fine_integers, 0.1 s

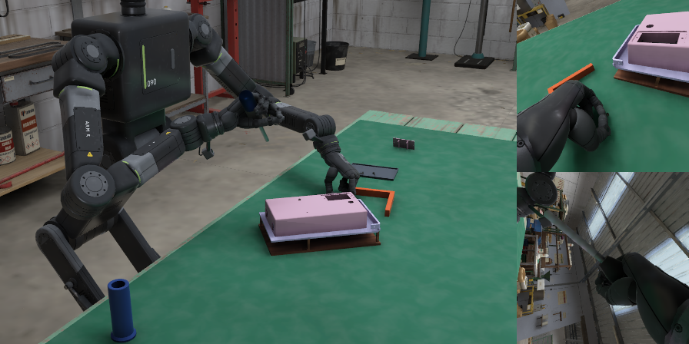R 406 22 281, 98 15 -10, -6 82 57, 0, tips 17 50 122, 23 58 124, 6 51 124, -10 38 75, -22 36 73. L 498 213 3, -1 -36 -93, -100 4 0, 0, tips 18 -39 106, 19 -51 107, 6 -45 63, -10 -43 56, -22 -41 51. Base. Camera 1086 -1271 719, -46 81 -37, 87 49 -1
40624,2152,28055,3922,16620,5748,0,1698,4974,12196,2349,5837,12443,591,5087,12400,-968,3761,7463,-2228,3598,7255,49761,21278,324,19755,-20612,3698,0,1792,-3914,10574,1919,-5149,10741,642,-4462,6348,-982,-4264,5610,-2194,-4130,5110,0,0,0

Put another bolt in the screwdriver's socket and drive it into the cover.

40599,2135,28082,3934,16681,5731,35,1704,5873,11796,2287,5435,12349,565,4638,12176,-990,4029,6632,-2142,3940,5965,49781,21246,728,19745,-20613,3712,0,1984,-5277,9743,2219,-3858,9826,637,-4464,6338,-989,-4281,5575,-2132,-4135,5194,1,2,2
